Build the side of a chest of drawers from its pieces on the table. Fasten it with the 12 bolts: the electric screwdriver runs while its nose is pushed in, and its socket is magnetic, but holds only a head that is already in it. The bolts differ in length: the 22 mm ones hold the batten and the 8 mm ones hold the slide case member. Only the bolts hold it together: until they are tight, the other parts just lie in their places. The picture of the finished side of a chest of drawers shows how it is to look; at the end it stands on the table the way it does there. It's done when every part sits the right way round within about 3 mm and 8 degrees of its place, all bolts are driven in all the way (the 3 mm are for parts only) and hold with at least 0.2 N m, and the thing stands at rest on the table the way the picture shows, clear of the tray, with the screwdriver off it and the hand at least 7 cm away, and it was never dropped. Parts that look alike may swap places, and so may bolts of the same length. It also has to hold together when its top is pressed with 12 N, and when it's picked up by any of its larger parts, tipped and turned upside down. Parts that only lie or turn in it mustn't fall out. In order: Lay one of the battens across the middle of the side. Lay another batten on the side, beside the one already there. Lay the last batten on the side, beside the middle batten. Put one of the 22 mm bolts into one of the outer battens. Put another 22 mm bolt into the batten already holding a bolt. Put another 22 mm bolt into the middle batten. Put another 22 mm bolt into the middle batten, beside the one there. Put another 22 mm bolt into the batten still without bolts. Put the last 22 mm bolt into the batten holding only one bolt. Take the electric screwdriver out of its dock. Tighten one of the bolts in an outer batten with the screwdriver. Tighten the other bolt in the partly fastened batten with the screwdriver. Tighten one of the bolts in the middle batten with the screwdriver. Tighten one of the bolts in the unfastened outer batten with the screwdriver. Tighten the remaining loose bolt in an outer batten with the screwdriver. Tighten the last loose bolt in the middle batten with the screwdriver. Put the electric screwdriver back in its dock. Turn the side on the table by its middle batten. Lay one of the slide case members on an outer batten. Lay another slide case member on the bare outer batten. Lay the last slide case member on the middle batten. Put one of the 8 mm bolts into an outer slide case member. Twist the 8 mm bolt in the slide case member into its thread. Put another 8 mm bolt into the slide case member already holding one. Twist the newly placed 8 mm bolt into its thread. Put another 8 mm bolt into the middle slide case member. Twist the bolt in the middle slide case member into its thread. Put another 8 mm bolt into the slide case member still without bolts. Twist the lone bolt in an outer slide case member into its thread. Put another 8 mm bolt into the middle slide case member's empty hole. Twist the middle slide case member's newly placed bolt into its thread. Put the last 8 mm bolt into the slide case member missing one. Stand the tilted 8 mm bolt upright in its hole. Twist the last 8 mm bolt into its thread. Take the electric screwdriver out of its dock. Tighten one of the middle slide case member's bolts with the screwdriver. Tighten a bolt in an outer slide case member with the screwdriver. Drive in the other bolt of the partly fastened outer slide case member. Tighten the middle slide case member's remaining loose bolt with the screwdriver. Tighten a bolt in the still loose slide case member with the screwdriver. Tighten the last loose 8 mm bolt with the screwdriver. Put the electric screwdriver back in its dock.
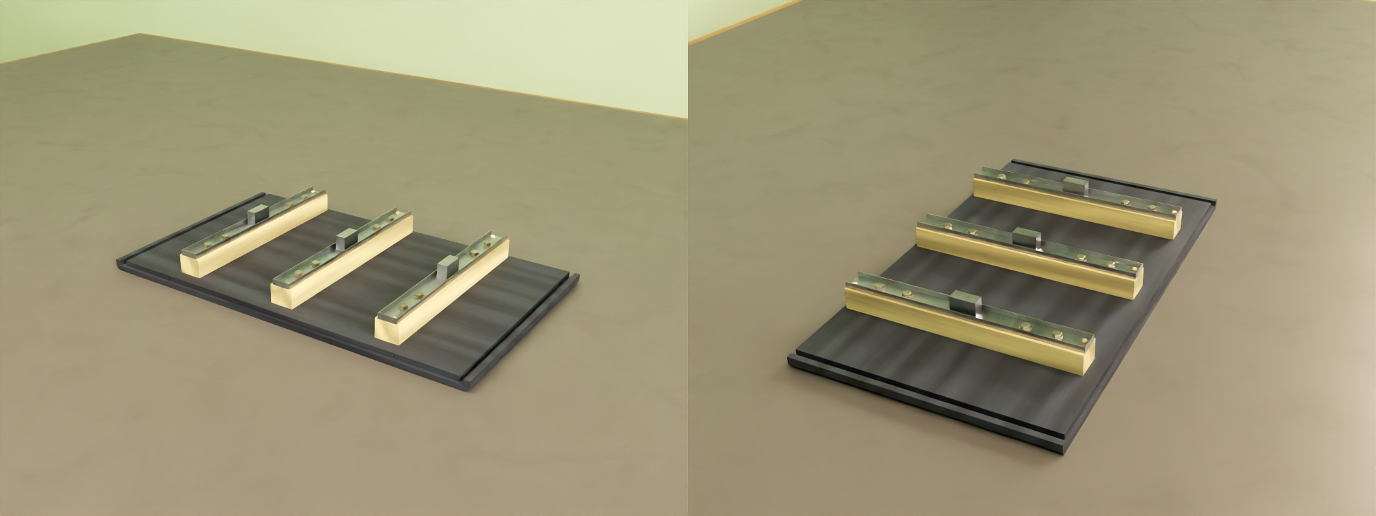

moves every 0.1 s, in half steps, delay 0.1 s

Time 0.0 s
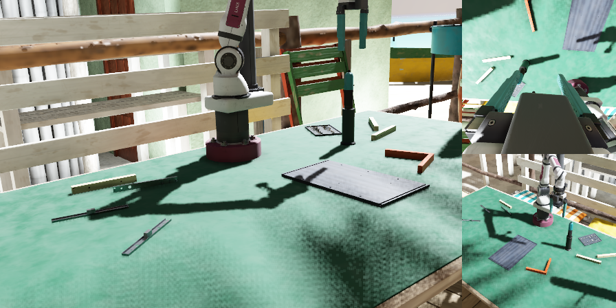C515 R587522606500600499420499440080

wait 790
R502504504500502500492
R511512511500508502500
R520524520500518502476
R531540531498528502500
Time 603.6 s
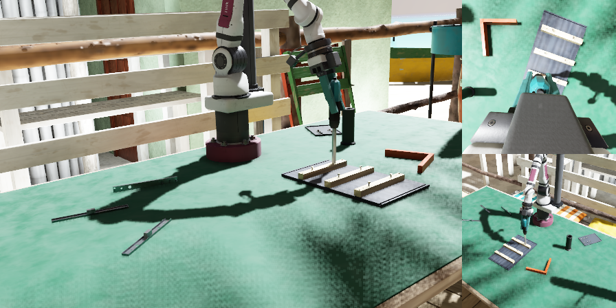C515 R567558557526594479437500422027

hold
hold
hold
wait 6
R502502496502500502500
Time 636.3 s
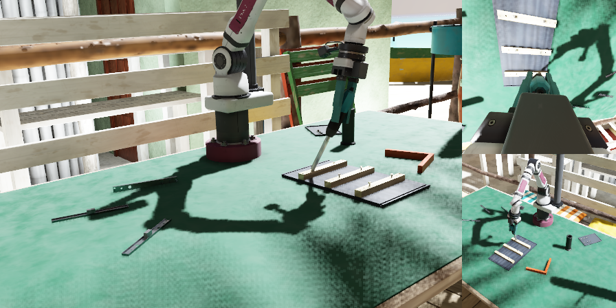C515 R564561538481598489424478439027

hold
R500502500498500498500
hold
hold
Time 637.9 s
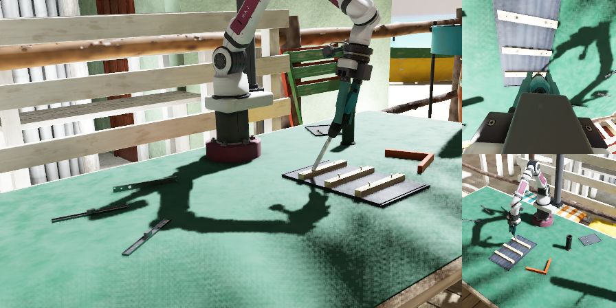C515 R565561537478597491425477438027

hold
hold
hold
hold
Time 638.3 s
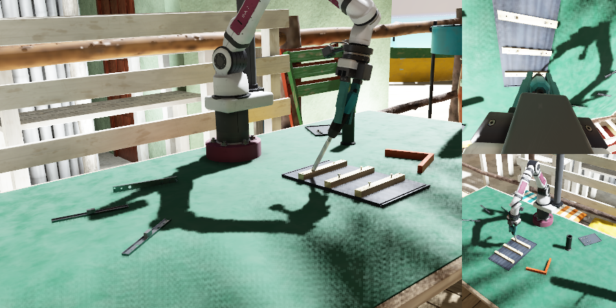C515 R565561537478597491425477438027

hold
hold
hold
R500502498
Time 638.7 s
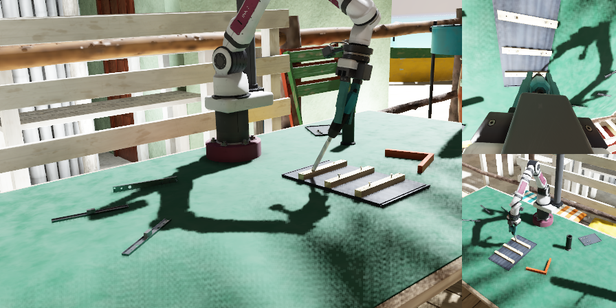C515 R565561537478597491425477438027

hold
hold
hold
hold
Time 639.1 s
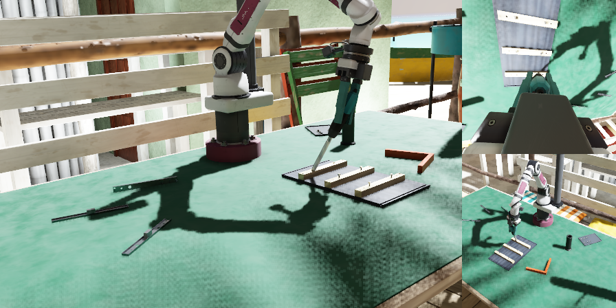C515 R565561537478597491425477438027

hold
hold
hold
hold
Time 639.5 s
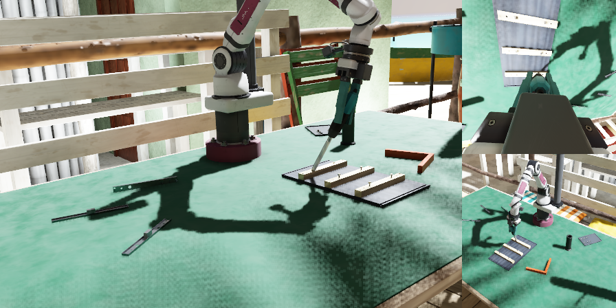C515 R565561537478597491425477438027

hold
hold
hold
hold
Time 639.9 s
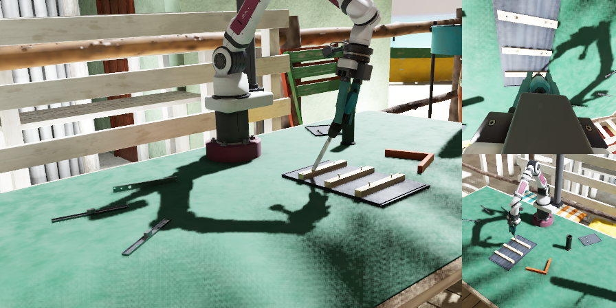C515 R565561537478597491425477438027

hold
hold
hold
hold
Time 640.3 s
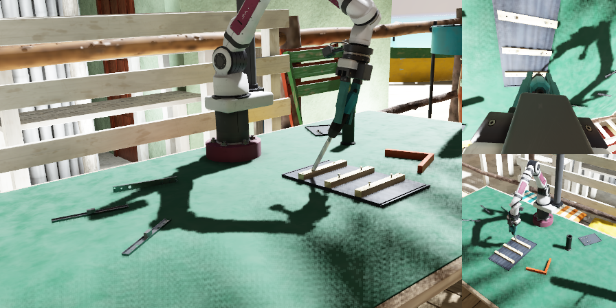C515 R565561537478597491425477438027

hold
hold
hold
hold
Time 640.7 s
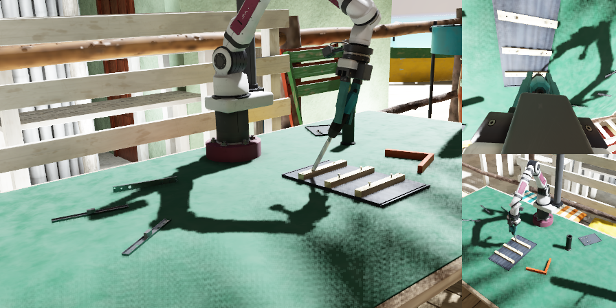C515 R565561537478597491425477438027

hold
hold
hold
hold
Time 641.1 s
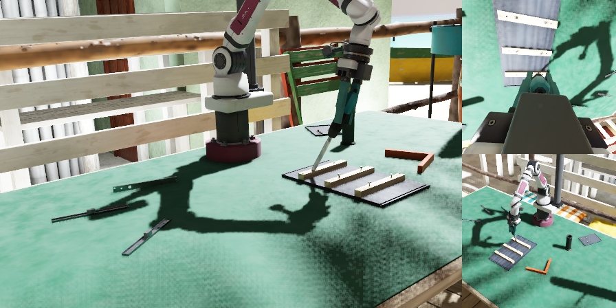C515 R565561537478597491425477438027

hold
hold
hold
hold
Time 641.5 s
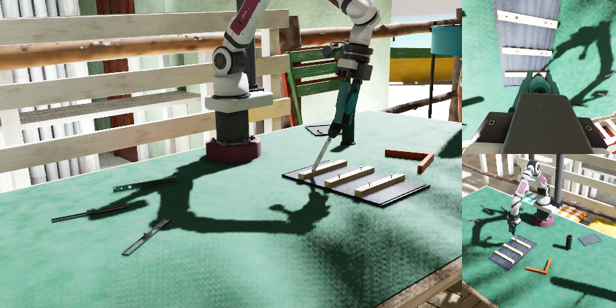C515 R565561537478597491425477438027

hold
hold
hold
hold
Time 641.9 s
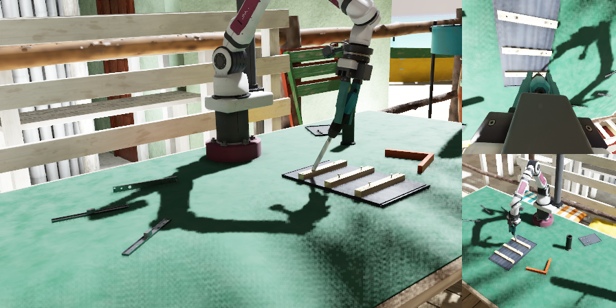C515 R565561537478597491425477438027

hold
hold
hold
hold
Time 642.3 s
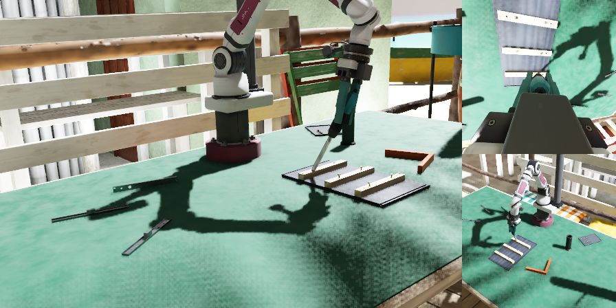C515 R565561537478597491425477438027

hold
hold
hold
hold
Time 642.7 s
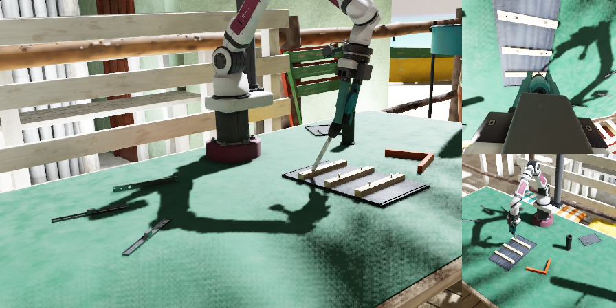C515 R565561537478597491425477438027

hold
hold
hold
hold
